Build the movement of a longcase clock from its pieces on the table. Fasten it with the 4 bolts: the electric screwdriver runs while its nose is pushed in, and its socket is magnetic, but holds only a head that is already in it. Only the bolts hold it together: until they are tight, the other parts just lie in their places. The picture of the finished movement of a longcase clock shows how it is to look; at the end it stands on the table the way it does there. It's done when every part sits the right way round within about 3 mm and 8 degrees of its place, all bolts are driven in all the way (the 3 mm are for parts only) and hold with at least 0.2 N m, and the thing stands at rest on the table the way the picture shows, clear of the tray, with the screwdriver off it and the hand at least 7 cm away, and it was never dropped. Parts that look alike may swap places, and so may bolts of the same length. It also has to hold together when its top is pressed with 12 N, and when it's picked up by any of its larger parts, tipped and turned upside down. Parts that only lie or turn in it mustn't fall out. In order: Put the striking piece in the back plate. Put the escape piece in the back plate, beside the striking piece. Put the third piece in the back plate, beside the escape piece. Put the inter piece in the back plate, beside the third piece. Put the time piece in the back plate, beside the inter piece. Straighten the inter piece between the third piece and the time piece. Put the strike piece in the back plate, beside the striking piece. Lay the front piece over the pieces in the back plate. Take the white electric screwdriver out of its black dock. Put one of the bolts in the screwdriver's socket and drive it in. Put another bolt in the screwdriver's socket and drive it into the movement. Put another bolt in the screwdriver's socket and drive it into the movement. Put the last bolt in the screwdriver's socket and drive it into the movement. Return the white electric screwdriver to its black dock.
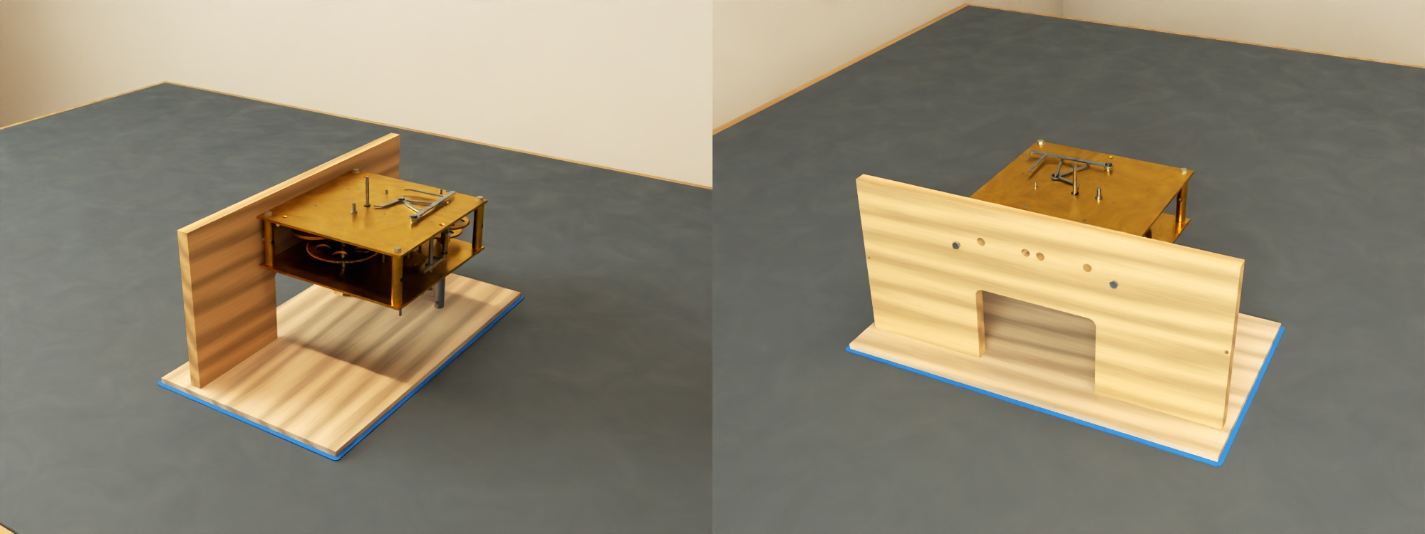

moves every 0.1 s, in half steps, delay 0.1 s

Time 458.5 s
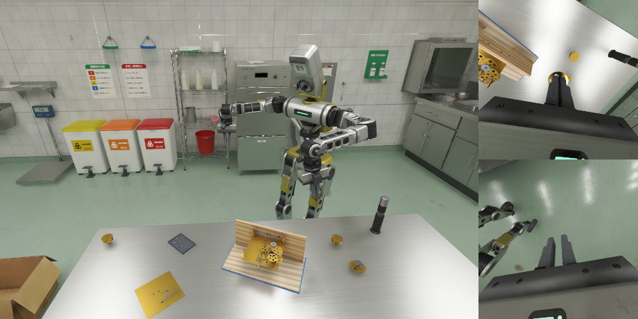C527 R477657609500600500400500497013e492621679 L574656469521598499596479518003e630595504

R501500509 L488500500500502500500 B562499478
R499502505501502497500 L491500501500502500500 B562499477
B560499478
R501500502500500500500 B556499480
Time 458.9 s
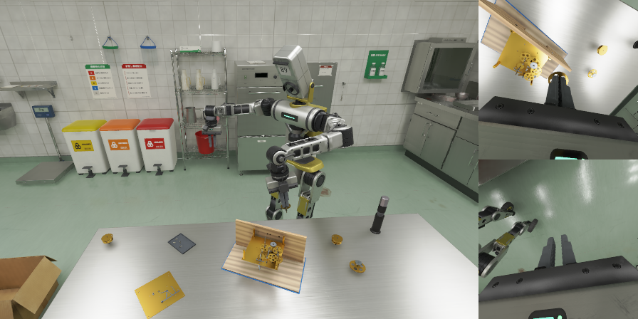C527 R455657602501600500400501506013e476620670 L540656454521598497597479509003e599595485

R502500499 L504500500 B549499482
R500498496500498500500 L509500499500498500500 B541499485
R500498493 L513498499 B530499489
R503498489500496500500 L517498497500498500500 B519500493
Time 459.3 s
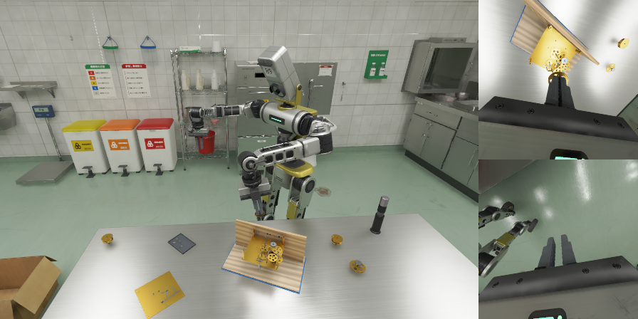C527 R438657595501600500401501510013e461620662 L517657444521598496598479505003e575595471

R503498486 L521498497498496501500
R502498485499496503500 L520498495e517492497
R503498489 L517498497501498502500
R499500494 L508498498
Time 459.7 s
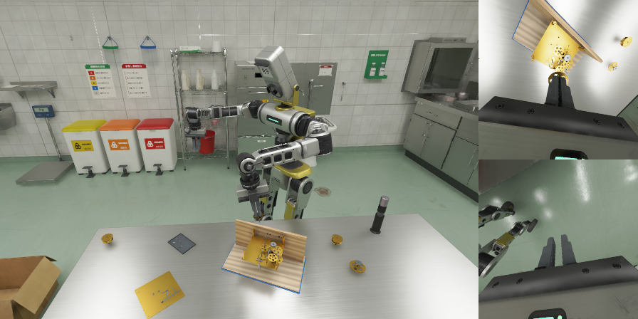C527 R436657592500600500400500508013e457621658 L517656441521598496598479506003e573595467

hold
R499506498 L502506499
R502504499 L503504501499498498500
hold
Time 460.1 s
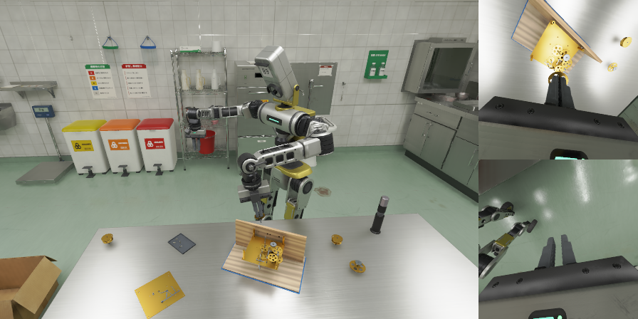C527 R436657591500600500400500508013e457621657 L518657441521598496598479507003e574595467

L500500500500500500500
hold
hold
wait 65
L501510502
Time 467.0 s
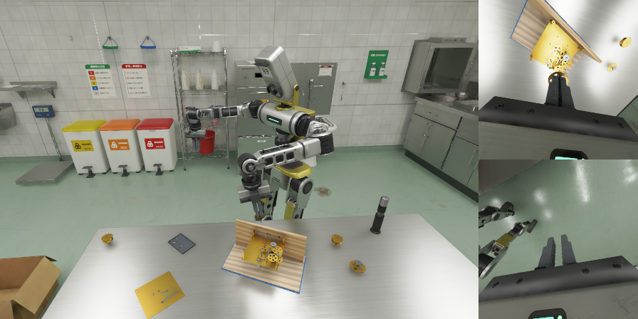C527 R436657591500600500400500508013e457621657 L518657441521598496598479507003e574595467

L504528502
L504550502
L504564502
L504568502
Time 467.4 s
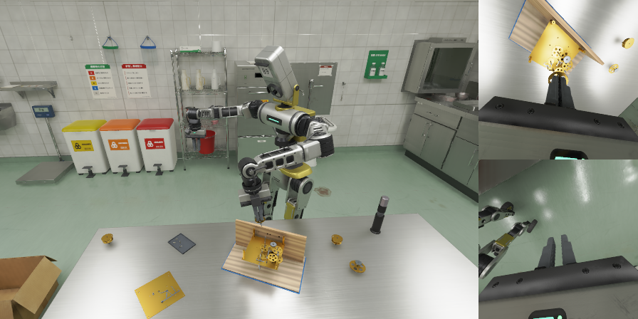C527 R436657591500600500400500508013e457621657 L518663441521598496598479507003e574597467

L501566502
L500562500e489520502
L502556499
L502550499
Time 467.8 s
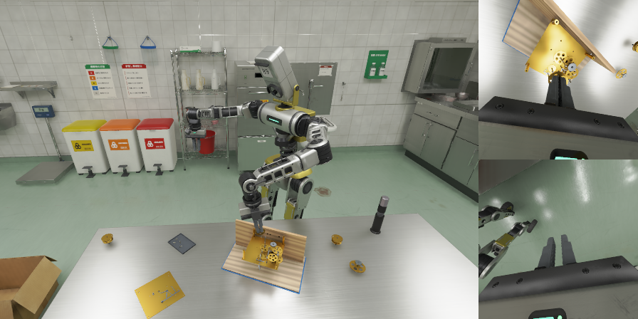C527 R436657591500600500400500508013e457622657 L519678442521598496597479507003e572603466

L500552500
L500546500
L500536500
L500520500
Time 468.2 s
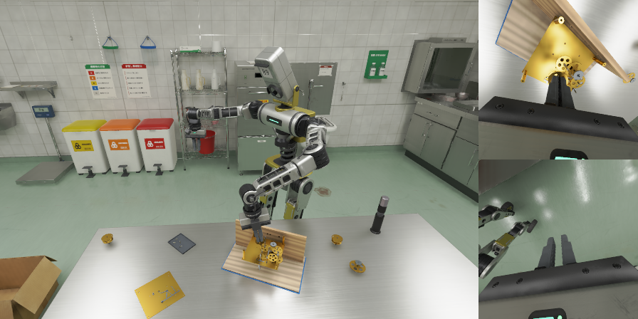C527 R436657591500600500400500508013e457622657 L519689442521598496597479507003e570609467

L500508500
hold
hold
hold
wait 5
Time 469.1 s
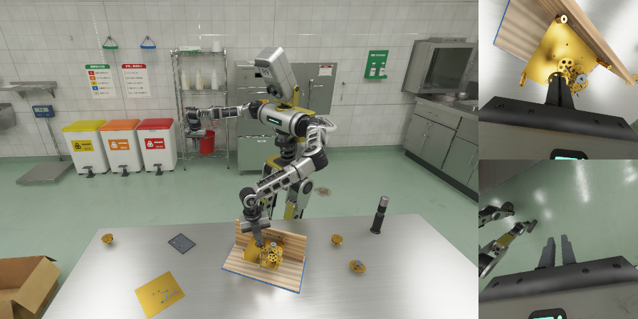C527 R436657591500600500400500508013e457622657 L519692442521598496598479507003e570610467

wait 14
L500500500500500500504
L500506500
L500514500
L500518500
L503518501
L503514501
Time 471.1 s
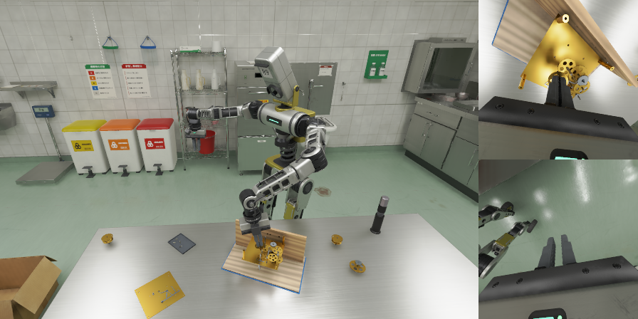C527 R436657591500600500400500508013e457622657 L519694441521598496598479507002e569612467

L500506500
L498504501
L500504500
L500504500
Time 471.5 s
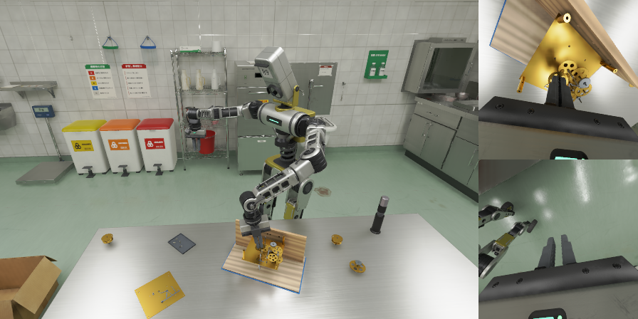C527 R436657591500600500400500508013e457622657 L519696442521598496598479507002e569613467

L500504500
hold
hold
hold
hold
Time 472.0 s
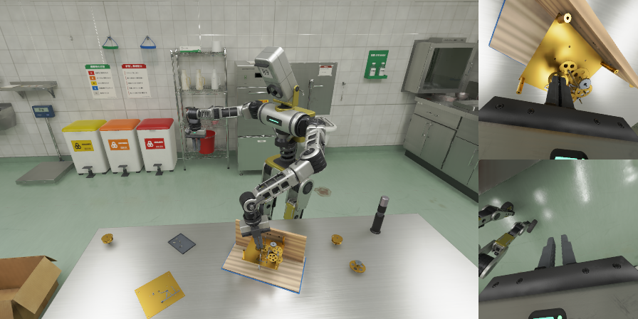C527 R436657591500600500400500508013e457622657 L519697442521598496597479507002e569613467

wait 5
L500502500500500500506
L500502500499492503500
L503500501497482507500
L503500501495476510500
L503500501494472513500e522490494
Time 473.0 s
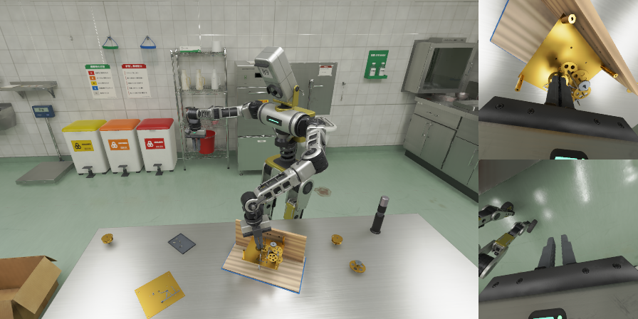C527 R436657591500600500400500508013e457622657 L520697442519598496597482516002e570613467

L503500501494470513500
L504500502496470512500
L504500502496470512500
L503500501497470511500
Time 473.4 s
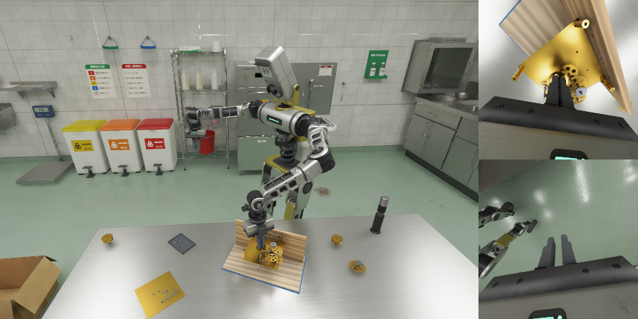C527 R436657591500600500400500508013e457621657 L520697442510599495592493539002e576611466

L504500500500470512500
L504500500502470511500
L503502501503468510500
L502502499503470510500
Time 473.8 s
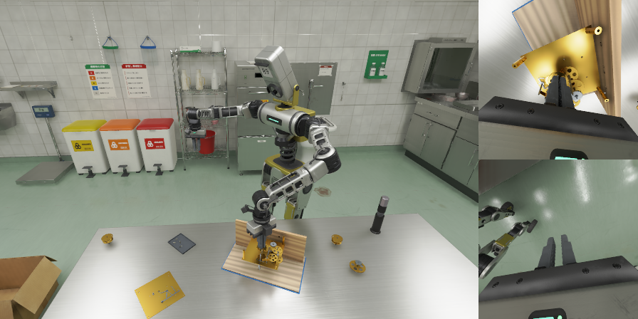C527 R436657591500600500400500508013e457621657 L521697442502600496580501559002e581611465

L502502499503480505500
L500502500505492501500
L500502500506500499500
L500502500507502496500
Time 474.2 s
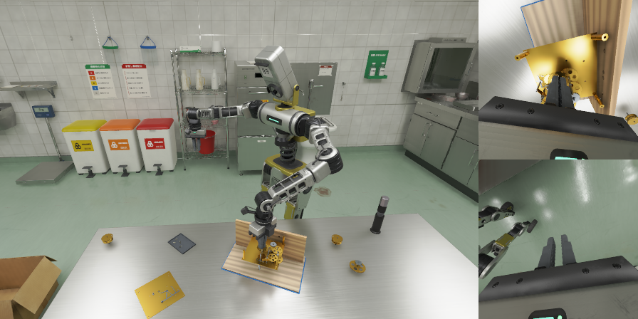C527 R436657591500600500400500508013e457621657 L521697442499600500572501569002e583612465

L499502498505504497500
hold
L502500499502500499500
L502500499502494499500
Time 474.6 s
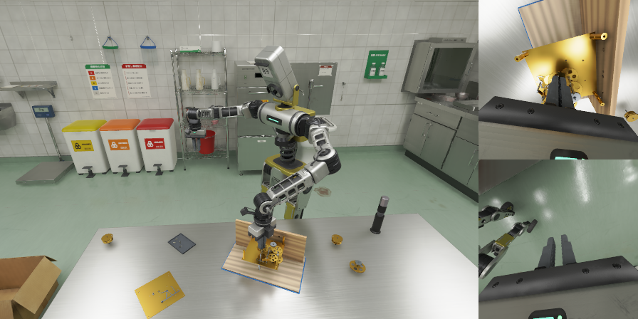C527 R436657591500600500400500508013e457621657 L521697441500600502573498568002e582612465

hold
L501502497500502500500
hold
hold
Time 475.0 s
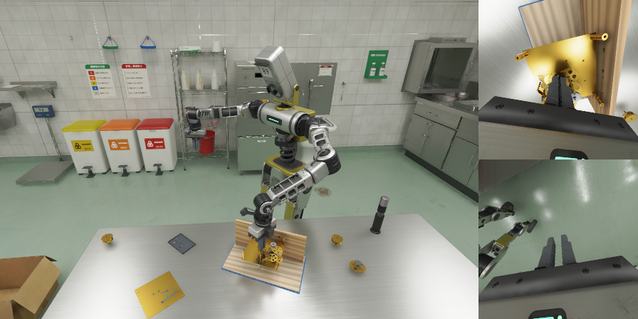C527 R436657591500600500400500508013e457621657 L521697441500600503573497569002e582613465

hold
hold
hold
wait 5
L500500500
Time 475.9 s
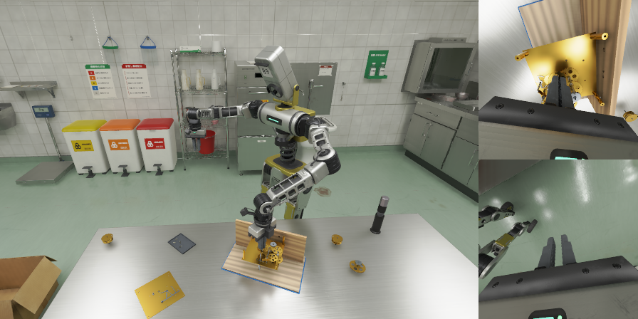C527 R436657591500600500400500508013e457621657 L521697441500600503573497569002e581613465

hold
hold
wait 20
L500500500501500502490
L501500502500500504500
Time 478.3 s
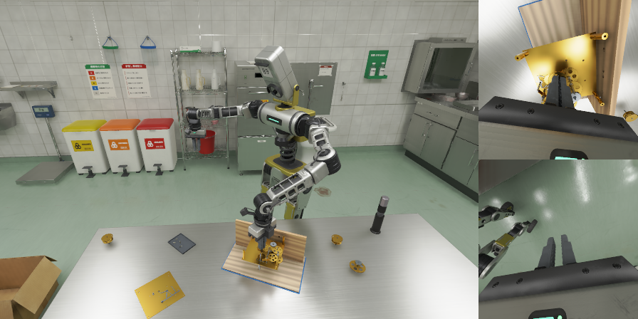C527 R436657591500600500400500508013e457621657 L521697441501600503573497569002e581613465

L501500502500502504514e506492499
L501500502499502503507
L500500500500500500500
hold
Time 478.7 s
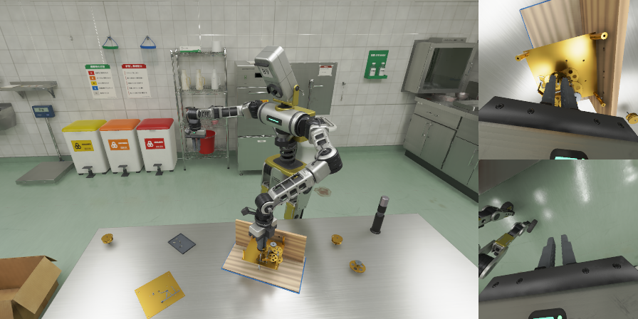C527 R436657591500600500400500508013e457622657 L521697441498600503573499568008e583612465

L503500501499500498500
L502498499496500498500
L502496499495480496500
L500498500496446498500
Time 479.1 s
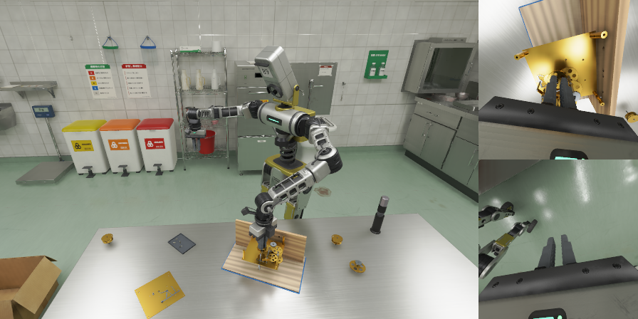C527 R436657591500600500400500508013e457622657 L522697441499600501572499570008e583611465

L498498501500424500500
L500500500501418502500
L500500500500436500500e498494501
L500500500500470500500
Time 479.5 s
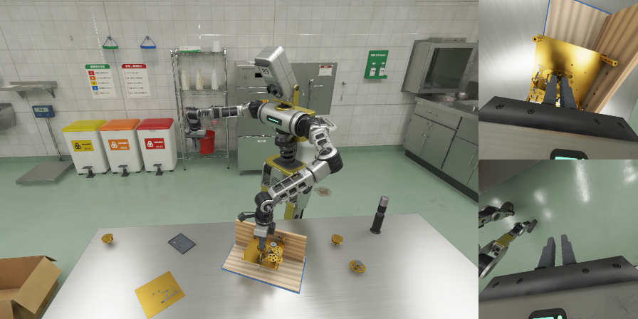C527 R436657591500600500400500508013e457622657 L522696441499600500525500597008e583611465

hold
hold
L500500500500500500492
hold
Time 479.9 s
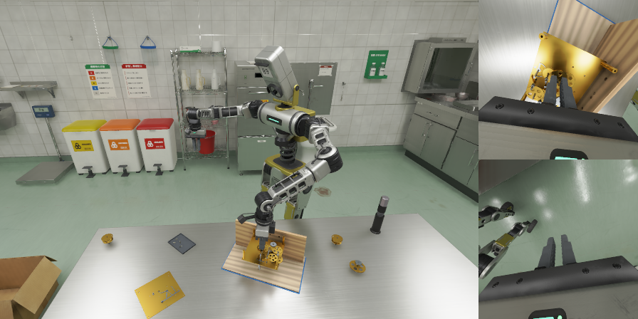C527 R436657591500600500400500508013e457621657 L522696441499600500518500598008e583610465

hold
hold
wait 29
L500500500500502500500
L500502500501502502500
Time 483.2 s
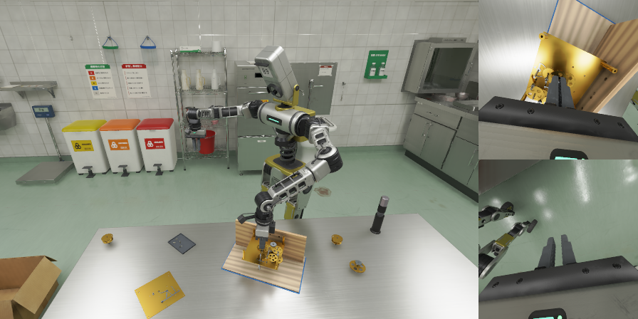C527 R436657591500600500400500508013e457621657 L521696441499600500518500598002e583610465

L502502499502502503500
L501502502498500504500
L501502502495498503500
L500502500498498501500
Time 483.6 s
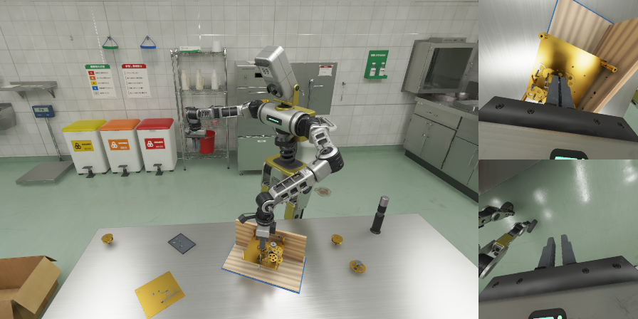C527 R436657591500600500400500508013e457621657 L522696441497600500519501598002e584610465

L500502500503500498500
L497502499505500497500
L497502499506500499500
L499500498504504500500
